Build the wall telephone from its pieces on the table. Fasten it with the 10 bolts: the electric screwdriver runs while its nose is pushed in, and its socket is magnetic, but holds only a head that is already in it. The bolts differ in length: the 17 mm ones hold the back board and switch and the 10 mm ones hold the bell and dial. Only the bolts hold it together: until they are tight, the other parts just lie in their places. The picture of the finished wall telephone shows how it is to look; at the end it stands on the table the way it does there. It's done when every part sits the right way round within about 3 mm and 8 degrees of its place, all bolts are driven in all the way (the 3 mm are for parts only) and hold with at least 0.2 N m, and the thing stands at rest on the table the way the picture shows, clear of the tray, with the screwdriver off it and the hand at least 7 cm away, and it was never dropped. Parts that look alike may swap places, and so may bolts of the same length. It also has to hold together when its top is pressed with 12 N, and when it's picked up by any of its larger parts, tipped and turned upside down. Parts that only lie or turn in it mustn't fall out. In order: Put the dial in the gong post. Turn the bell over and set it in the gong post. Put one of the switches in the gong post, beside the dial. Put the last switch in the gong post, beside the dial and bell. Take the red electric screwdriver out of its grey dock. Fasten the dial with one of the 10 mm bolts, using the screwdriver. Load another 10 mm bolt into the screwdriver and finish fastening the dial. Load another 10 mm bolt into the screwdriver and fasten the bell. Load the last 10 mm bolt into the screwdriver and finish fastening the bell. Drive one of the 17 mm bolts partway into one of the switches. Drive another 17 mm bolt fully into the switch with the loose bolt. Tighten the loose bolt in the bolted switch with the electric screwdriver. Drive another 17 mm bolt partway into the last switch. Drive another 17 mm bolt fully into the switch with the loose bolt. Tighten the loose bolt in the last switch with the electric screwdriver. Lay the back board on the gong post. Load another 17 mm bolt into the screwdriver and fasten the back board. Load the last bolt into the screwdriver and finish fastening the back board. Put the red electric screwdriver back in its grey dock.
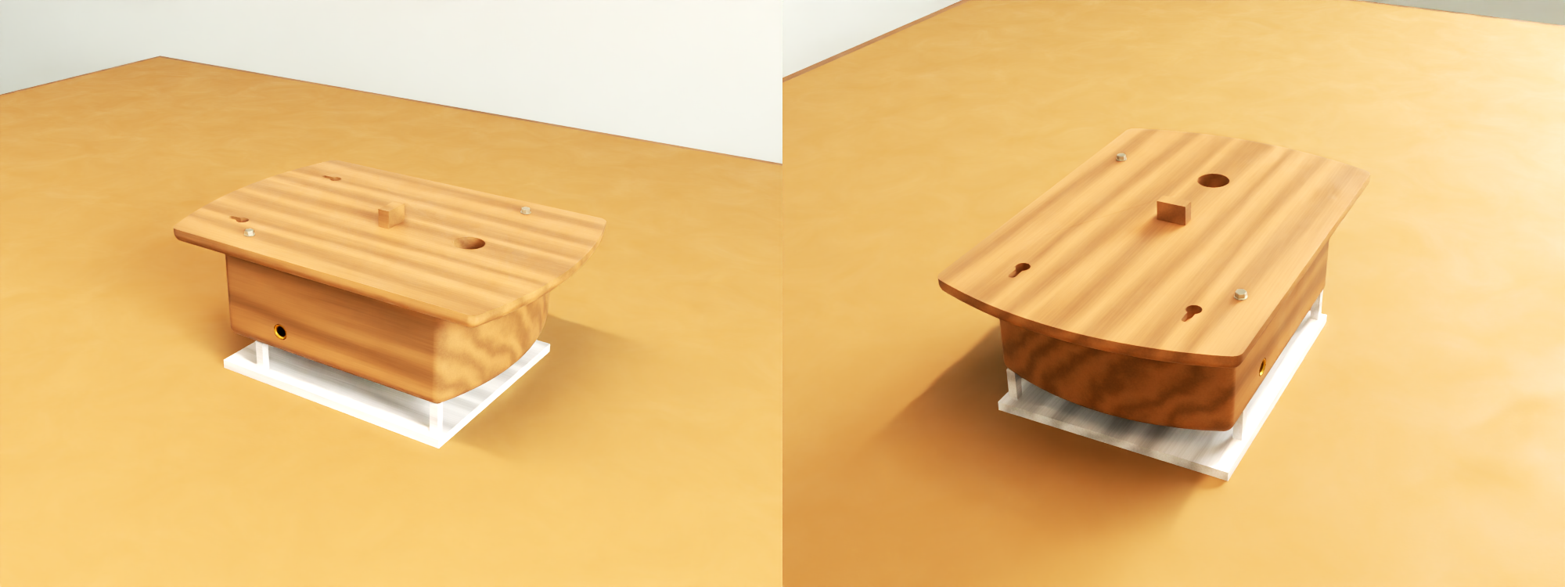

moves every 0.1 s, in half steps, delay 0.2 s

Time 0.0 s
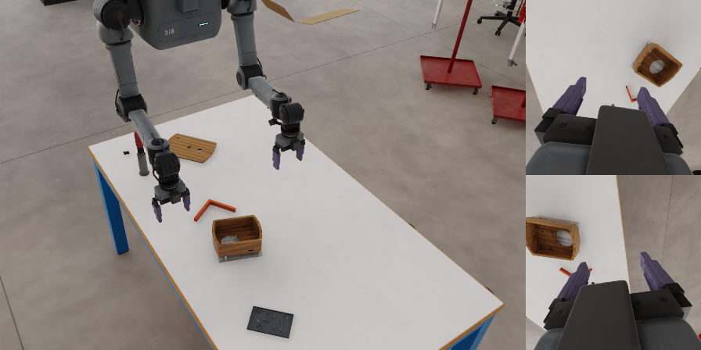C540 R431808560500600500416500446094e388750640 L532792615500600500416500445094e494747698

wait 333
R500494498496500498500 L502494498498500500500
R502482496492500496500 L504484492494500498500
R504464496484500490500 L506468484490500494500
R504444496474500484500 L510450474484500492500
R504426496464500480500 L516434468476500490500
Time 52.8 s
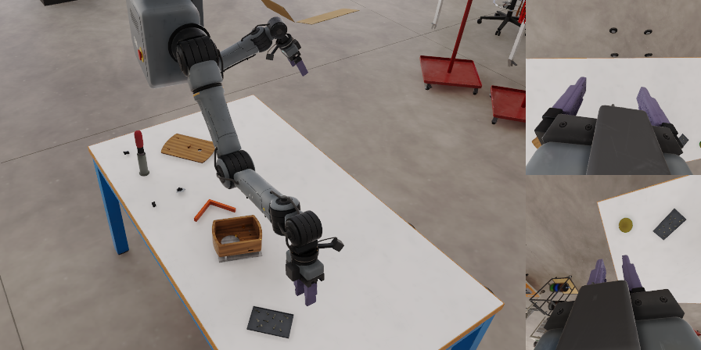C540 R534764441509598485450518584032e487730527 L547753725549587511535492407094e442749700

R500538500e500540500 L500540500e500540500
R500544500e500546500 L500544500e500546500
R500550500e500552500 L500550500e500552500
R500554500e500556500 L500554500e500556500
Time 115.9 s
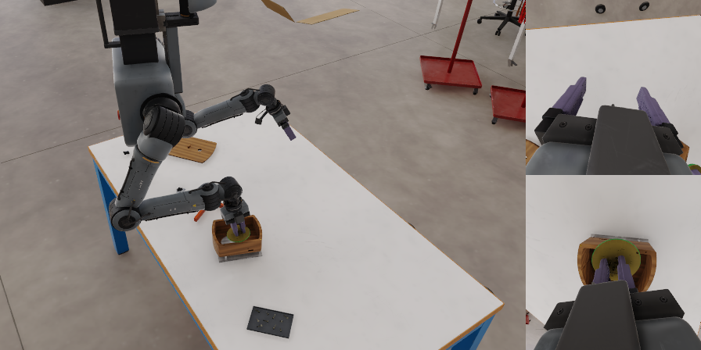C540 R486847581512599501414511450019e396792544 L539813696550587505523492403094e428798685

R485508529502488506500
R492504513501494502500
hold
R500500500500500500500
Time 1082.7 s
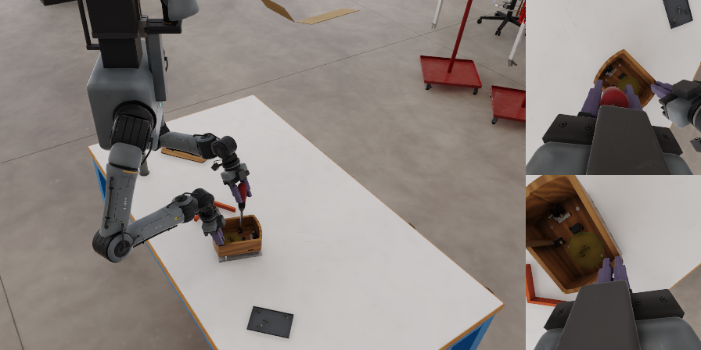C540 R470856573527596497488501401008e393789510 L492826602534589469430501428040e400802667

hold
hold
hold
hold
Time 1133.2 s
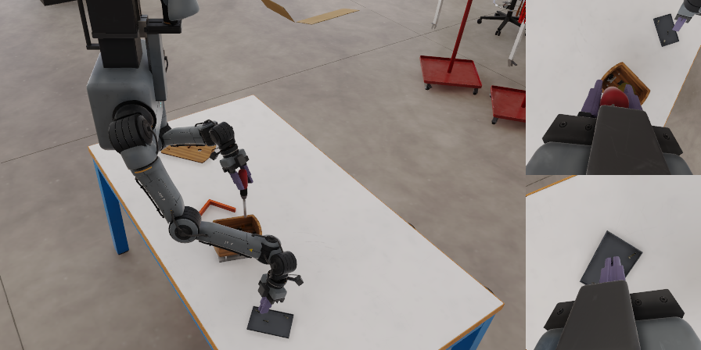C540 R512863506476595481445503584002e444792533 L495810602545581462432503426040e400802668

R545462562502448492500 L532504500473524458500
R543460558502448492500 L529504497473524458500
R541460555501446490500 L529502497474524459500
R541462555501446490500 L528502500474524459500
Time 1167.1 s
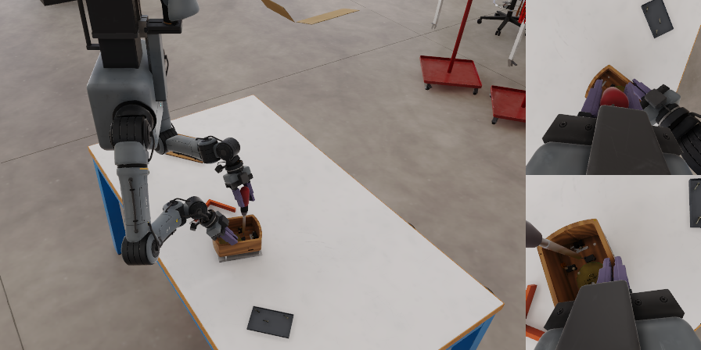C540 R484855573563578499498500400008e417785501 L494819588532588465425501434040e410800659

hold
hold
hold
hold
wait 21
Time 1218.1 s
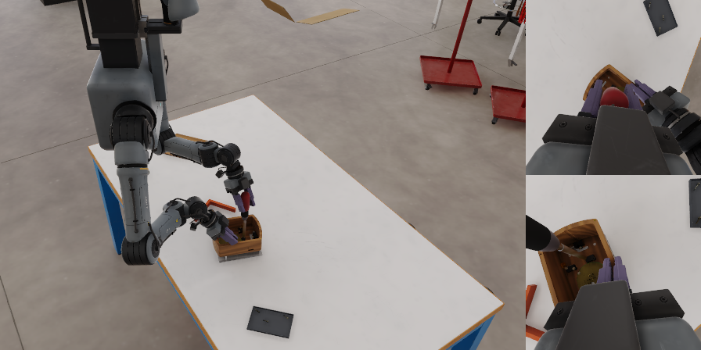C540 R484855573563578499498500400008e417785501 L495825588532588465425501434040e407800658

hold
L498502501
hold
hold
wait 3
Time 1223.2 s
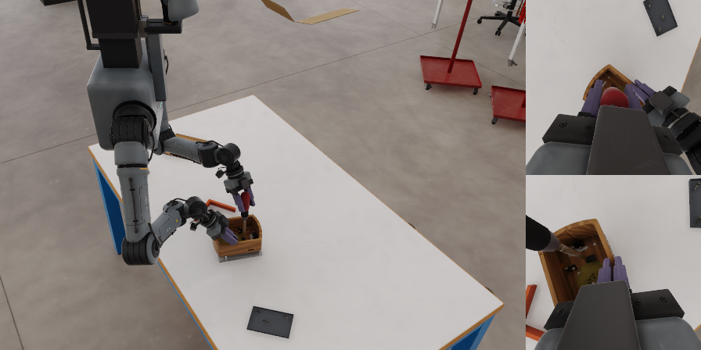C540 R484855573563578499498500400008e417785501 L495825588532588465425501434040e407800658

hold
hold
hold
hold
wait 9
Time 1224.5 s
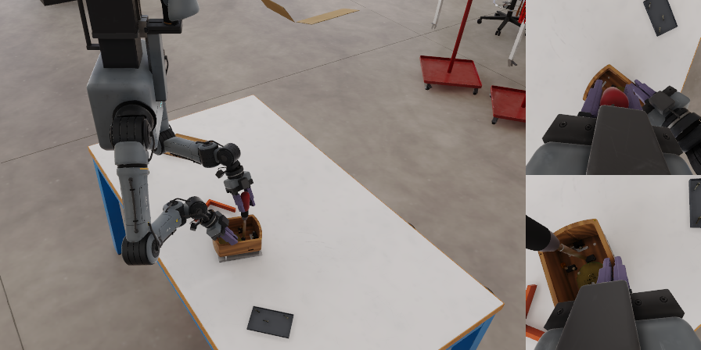C540 R484855573563578499498500400008e417785501 L495825588532588465425501434040e407800658

hold
hold
hold
hold
hold
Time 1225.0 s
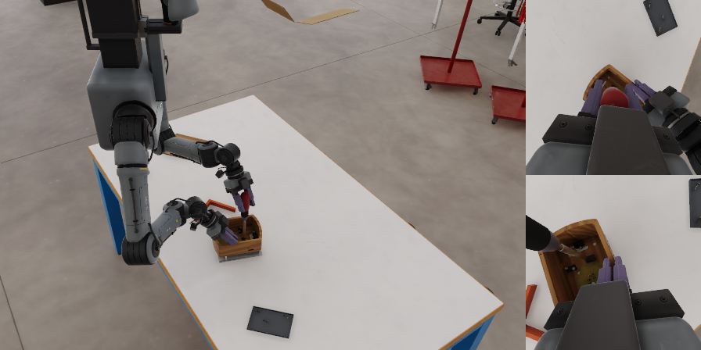C540 R484855573563578499498500400008e417785501 L495825588532588465425501434040e407800658

hold
L500504500
L500508500
L500510500
L498512501
L498512501
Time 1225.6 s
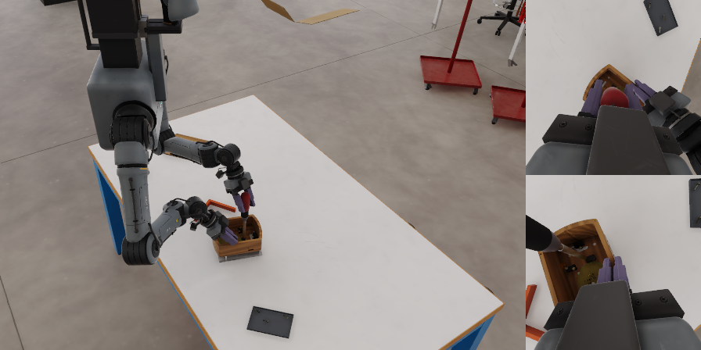C540 R484855573563578499498500400008e417785501 L495825588532588465425501434040e407800658

hold
L500510500
L498510501
hold
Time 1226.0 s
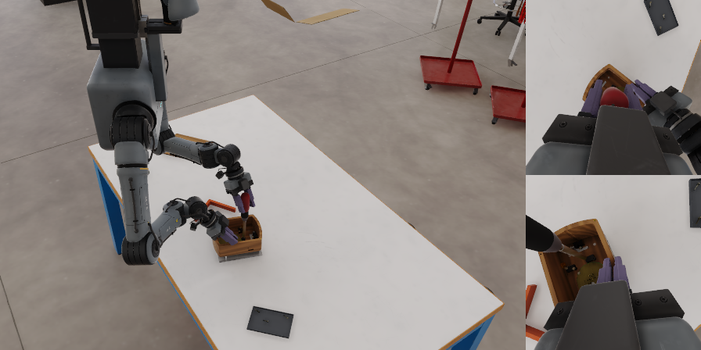C540 R484855573563578499498500400008e417785501 L495826588532588465425501434040e407800658

hold
hold
hold
hold
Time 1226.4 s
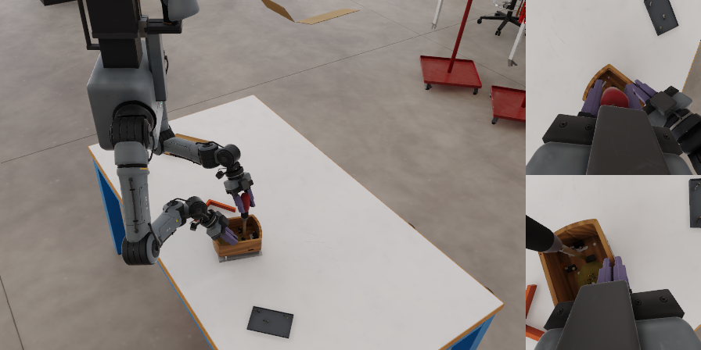C540 R484855573563578499498500400008e417785501 L495826588532588465425501434040e407800658

hold
hold
hold
hold
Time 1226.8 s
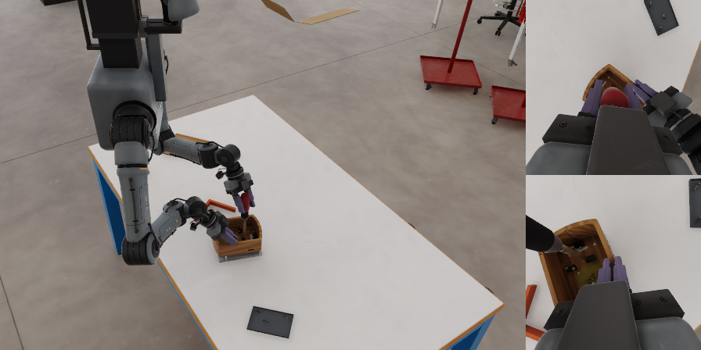C540 R484855573563578499498500400008e417785501 L495826588532588465425501434040e407800658

hold
hold
hold
hold
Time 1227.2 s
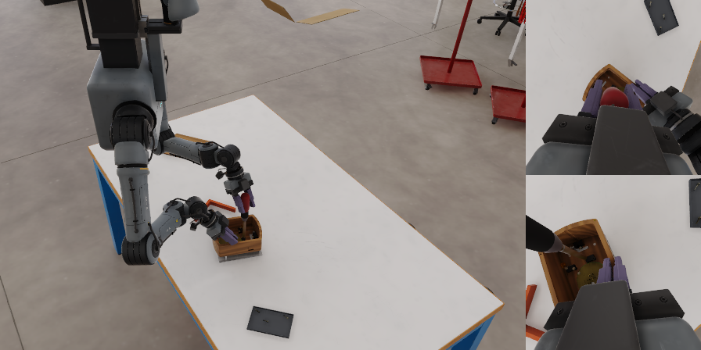C540 R484855573563578499498500400008e417785501 L495826588532588465425501434040e407800658

hold
hold
hold
hold
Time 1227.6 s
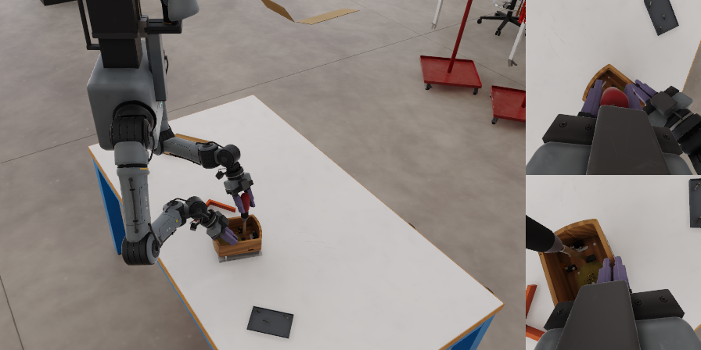C540 R484855573563578499498500400008e417785501 L495826588532588465425501434040e407800658

hold
hold
hold
hold
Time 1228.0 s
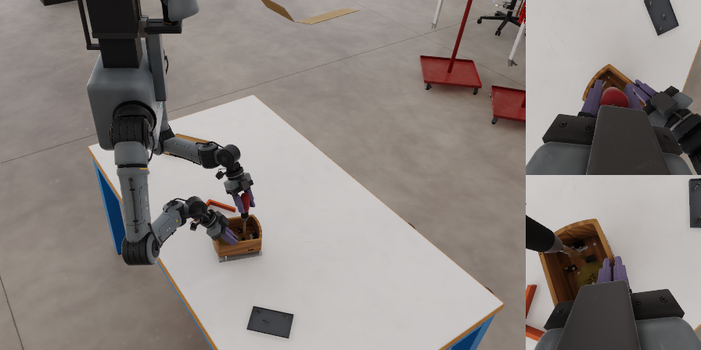C540 R484855573563578499498500400008e417785501 L495826588532588465425501434040e406800658

hold
hold
hold
L498504501
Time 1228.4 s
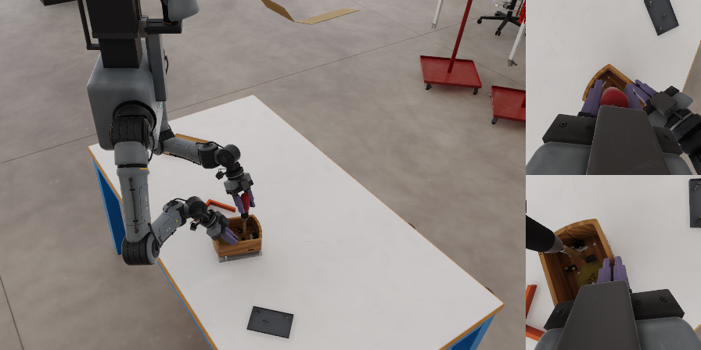C540 R484855573563578499498500400008e417785501 L495826588532588465425501434040e406800658

L498498501
L498498501
hold
hold
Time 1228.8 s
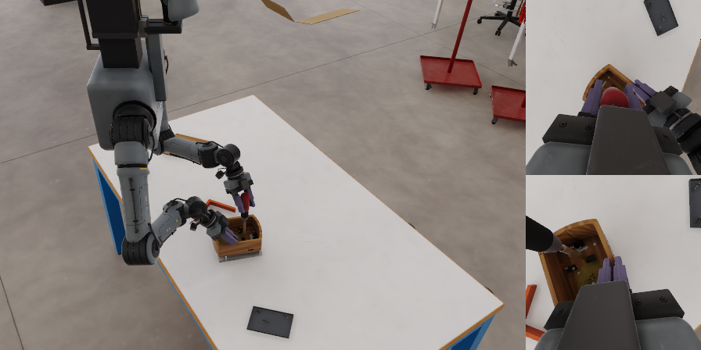C540 R484855573563578499498500400008e417785501 L495825588532588465425501434040e407800658

hold
hold
hold
hold
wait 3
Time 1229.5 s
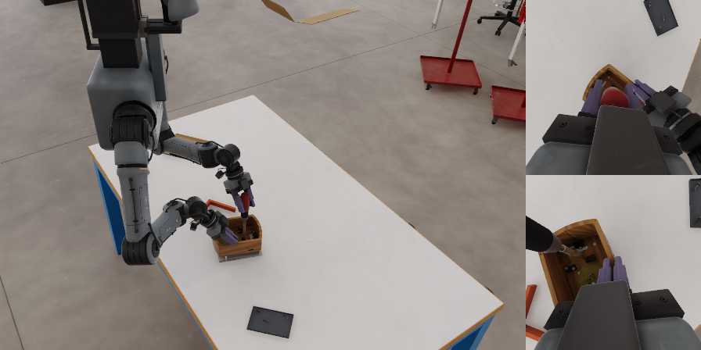C540 R484855573563578499498500400008e417785501 L495825588532588465425502434040e407800658

hold
hold
hold
hold
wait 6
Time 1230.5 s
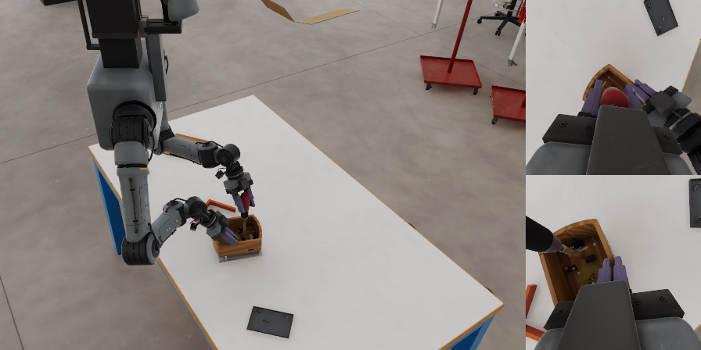C540 R484855573563578499498500400008e417785501 L495825588532588465425502434040e407800658

hold
hold
hold
hold
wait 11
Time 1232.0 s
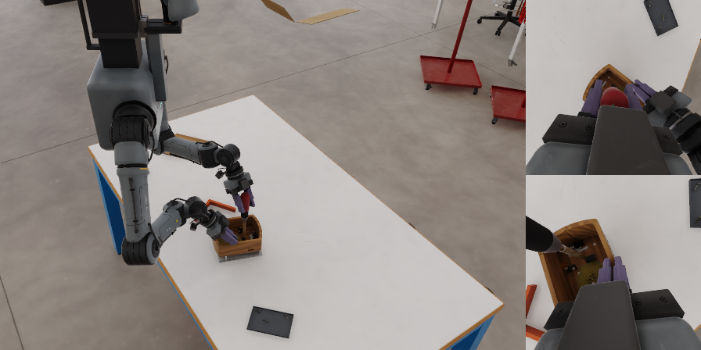C540 R484855573563578499498500400007e417785501 L495825588532588465425502434040e407800658

hold
hold
hold
hold
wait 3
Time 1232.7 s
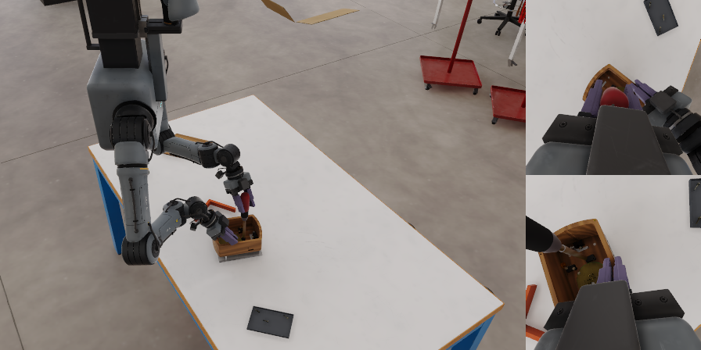C540 R484855573563578499498500400008e417785501 L495825588532588465425502434040e407800658

hold
hold
hold
hold
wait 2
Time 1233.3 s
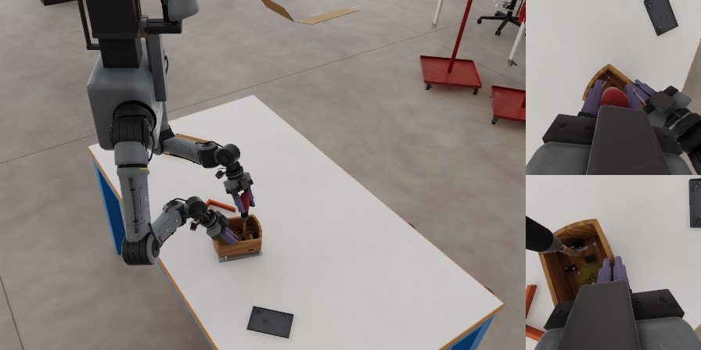C540 R484855573563578499498500400007e417785501 L495825588532588465425502434040e406800658

hold
hold
hold
hold
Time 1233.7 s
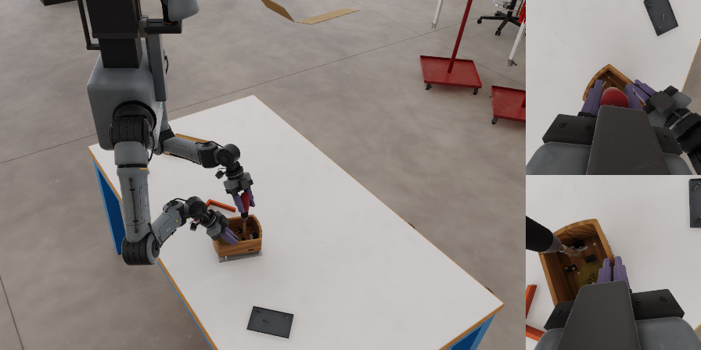C540 R484855573563578499498500400007e417785501 L495825588532588465425502434040e407800658

hold
hold
hold
hold
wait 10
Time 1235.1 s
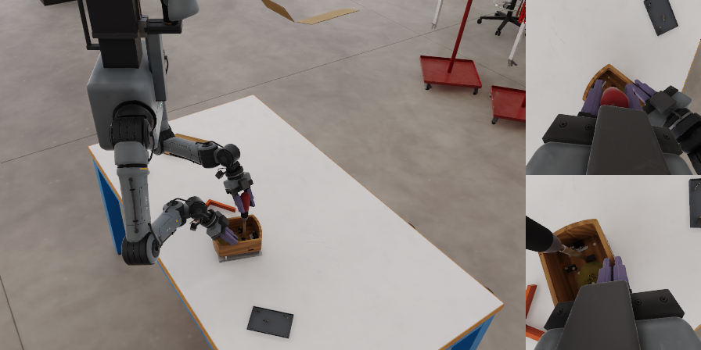C540 R484855573563578499498500400008e417785501 L495825588532588465425502434040e406800658

hold
hold
hold
hold
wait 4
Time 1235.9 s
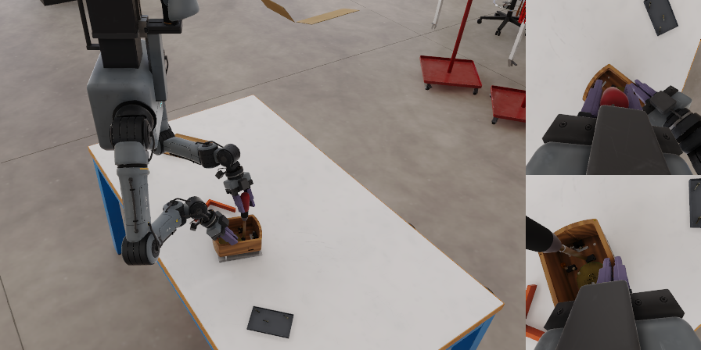C540 R484855573563578499498500400007e417785501 L495825588532588465425502434040e406800658

hold
hold
hold
hold
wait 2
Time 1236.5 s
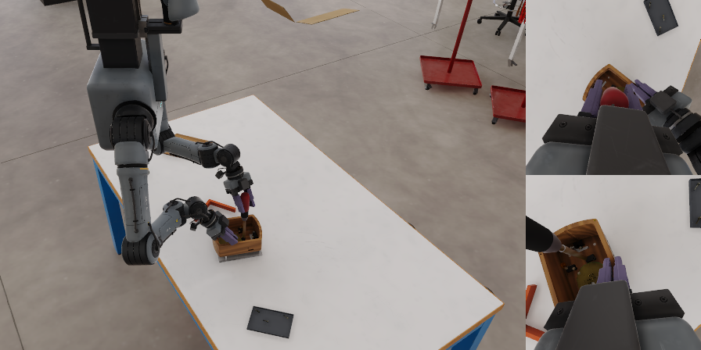C540 R484855573563578499498500400007e417785501 L495825588532588465425502434040e407800658

hold
hold
hold
hold
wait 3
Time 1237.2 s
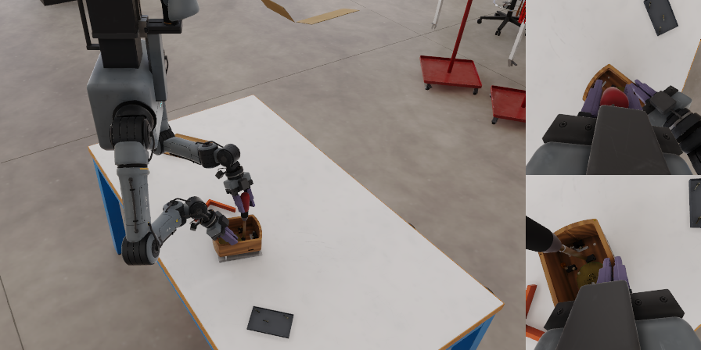C540 R484855573563578499498500400007e417785501 L495825588532588465425502434040e407800658

hold
hold
hold
hold
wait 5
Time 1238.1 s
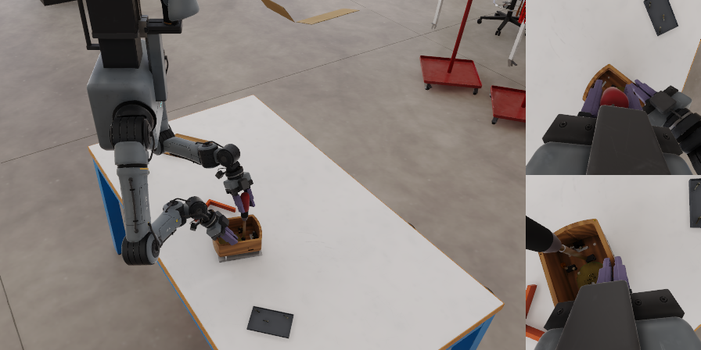C540 R484855573563578499498500400007e417785501 L495825588532588465425502434040e407800658

hold
hold
hold
hold
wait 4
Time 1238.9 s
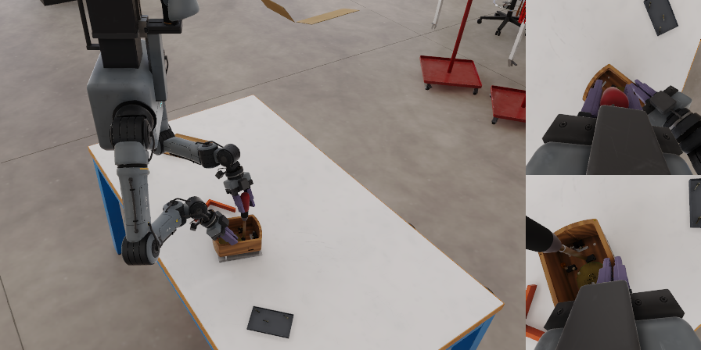C540 R484855573563578499498500400008e417785501 L495825588532588465425502434040e406800658

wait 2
L500502500500494500500
L501500502500484500500
L501496502500484500500
L500492500
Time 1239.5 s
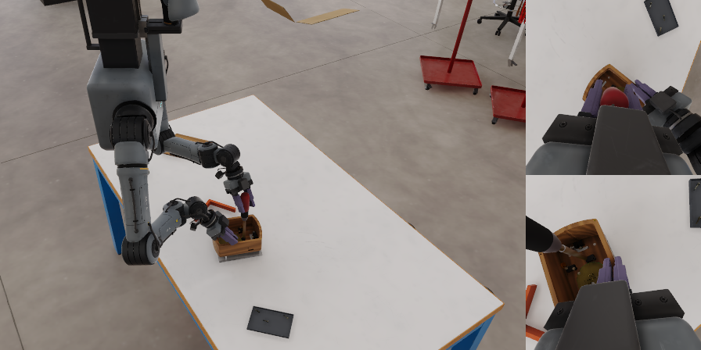C540 R484855573563578499498500400008e417785501 L495825588534588466427502432040e409801661

L502484499
L502476499
L500484500
L500494500
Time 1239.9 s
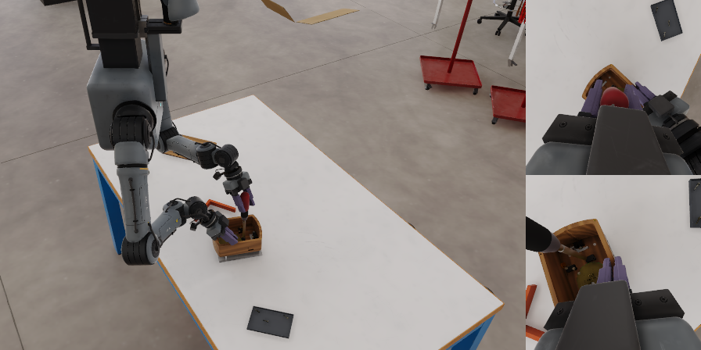C540 R484855573563578499498500400007e417785501 L495823588535588468431502428040e412801662

hold
hold
hold
hold
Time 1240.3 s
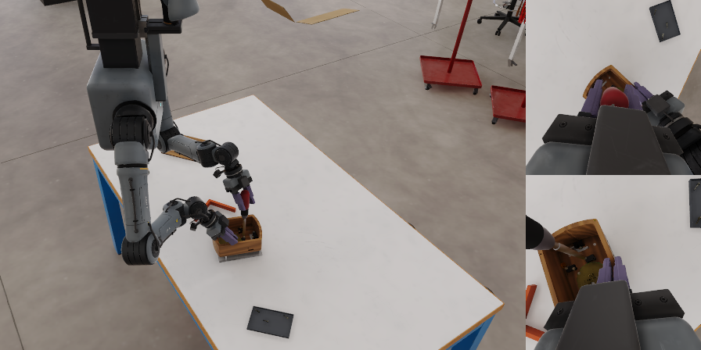C540 R484855573563578499498500400008e417785501 L495822588535588468431502428040e412801663

hold
hold
hold
hold
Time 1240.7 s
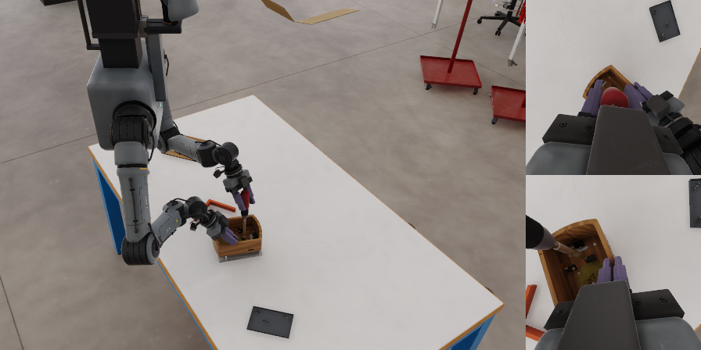C540 R484855573563578499498500400008e417785501 L495822588535588468431502428040e412801662

hold
hold
hold
hold
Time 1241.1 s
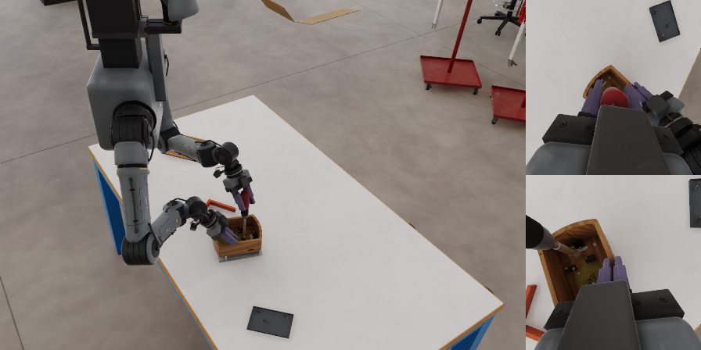C540 R484855573563578499498500400008e417785501 L495822588535588468431502428040e412801662

hold
hold
hold
hold
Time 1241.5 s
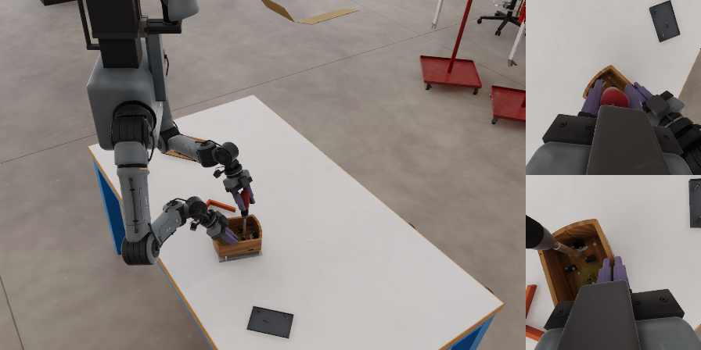C540 R484855573563578499498500400008e417785501 L495822588535588468431502428040e412801662

hold
hold
hold
hold
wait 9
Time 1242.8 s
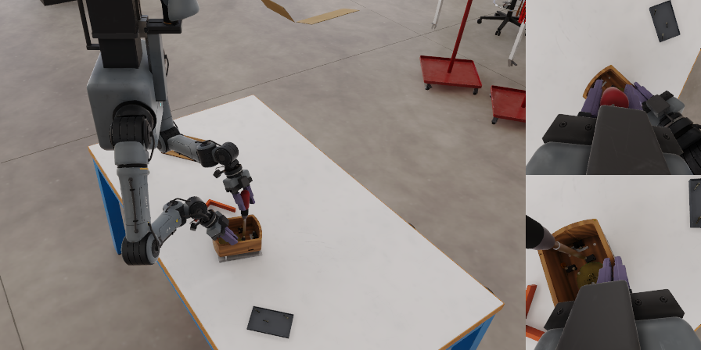C540 R484855573563578499498500400008e417785501 L495822588535588468431502428040e412801662

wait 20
R500502500 L500492500
R500496500 L500478500
R499486498503502501500 L498462501
R504476495505506501500 L500446500
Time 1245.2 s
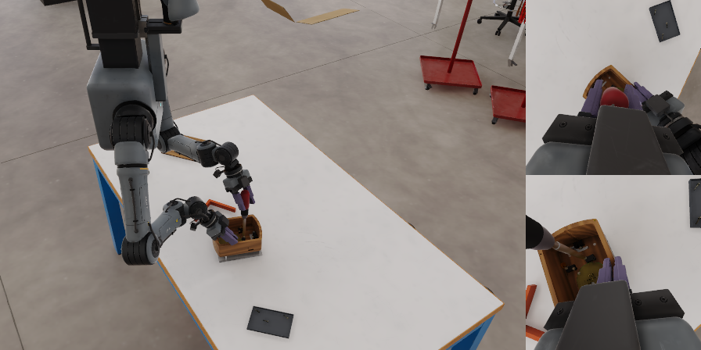C540 R484855573563578499498500400008e417785501 L495821588535588468431502428040e413801663

R507474489508512502500 L503442501
R512478481514520501500 L503454501
R516488475522530501500 L500470500
R519498468527538503500
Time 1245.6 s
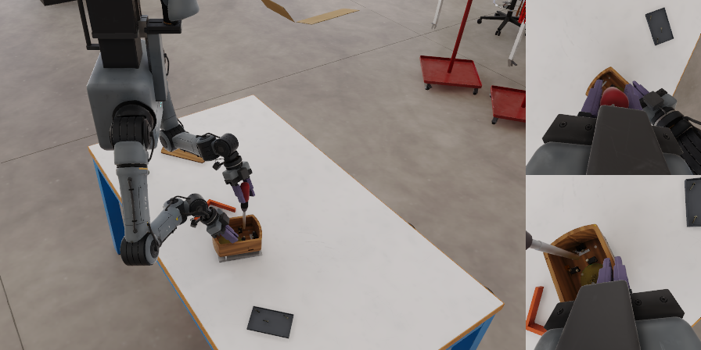C540 R485850572562579499491505401008e416783499 L495810588536588468431502428040e420799664

R521506465530542504500 L500496500
R524508465532542503500
R524506465531544501500
R523506464528546500500e474500503
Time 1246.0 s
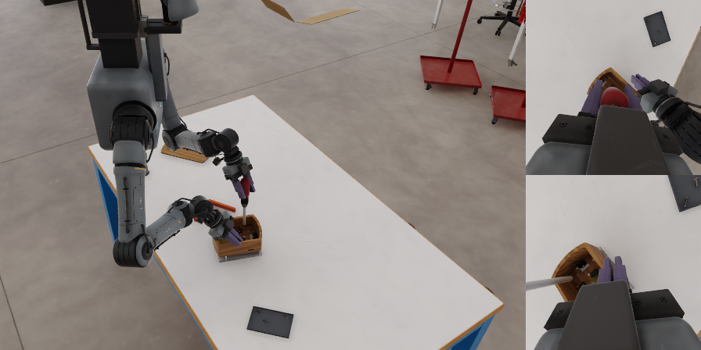C540 R490850564559580497463525411008e410781495 L495808588535588468431502428040e421799664

R523504464526548501500
R522502462525548499500
R520504459522548499500
R518504460522548499500
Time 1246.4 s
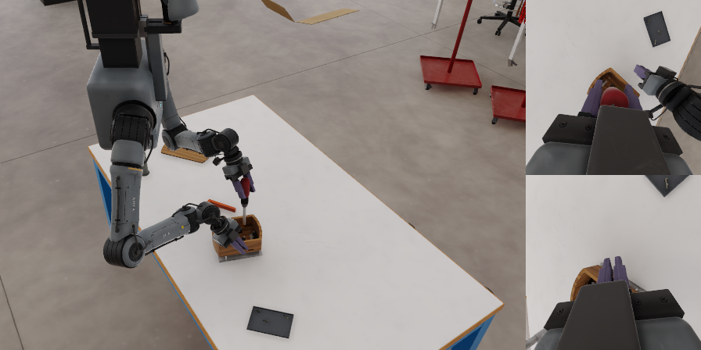C540 R495851556558582493434541437008e404782498 L495808588535588468431502428040e421799664

R521502460521550500500e476520530
R520504459519550501500
R520506459519550501500
R515510457517550502500
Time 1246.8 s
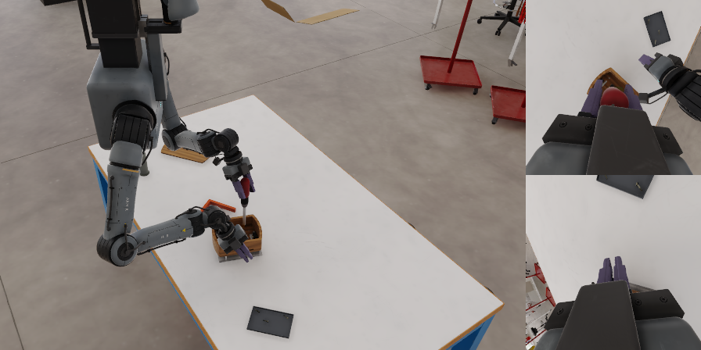C540 R499851547554583486417549473008e398787505 L495808588535588468431502428040e421799664

R514512455515550503500e500526544
R515512454514552504500
R516512456514552504500
R516514459515552505500
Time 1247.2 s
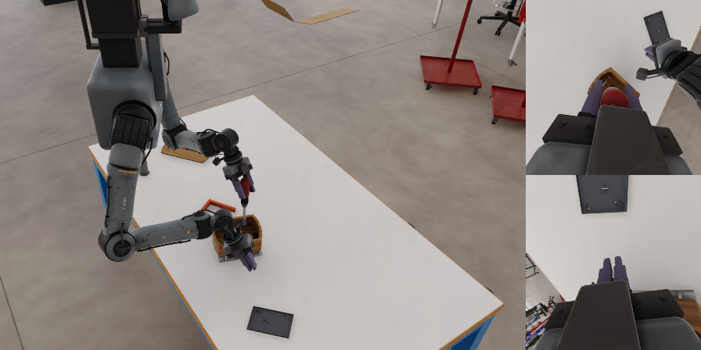C540 R502854537545586477414549513008e397793516 L495808588535588468431502428040e421799664

R513518458514552508500
R512518461512550509500
R510518462510550510500
R508520461510552510500
